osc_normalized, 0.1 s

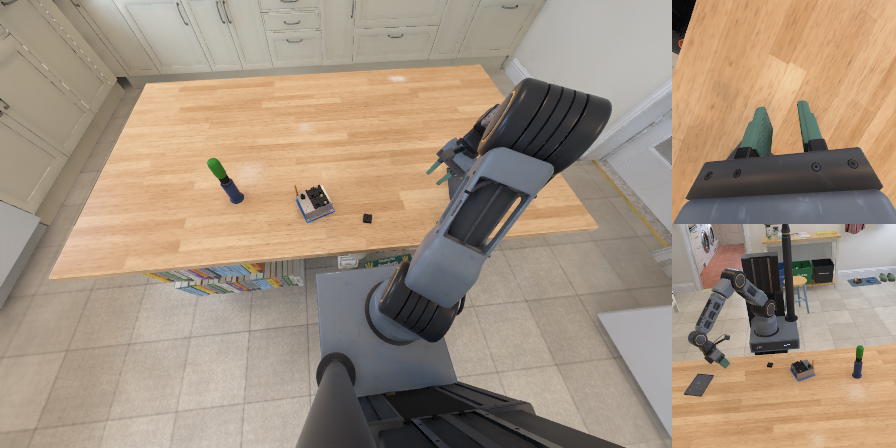R 428 -203 108, -7 46 -88, 79 56 23, 34. Base. Camera 4 159 654, 47 -5 -88, -11 -99 0

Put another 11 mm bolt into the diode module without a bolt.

[0.005, -0.146, -0.037, -0.095, -0.003, 0.043, 0.28, 0.000, 0.000, 0.000]
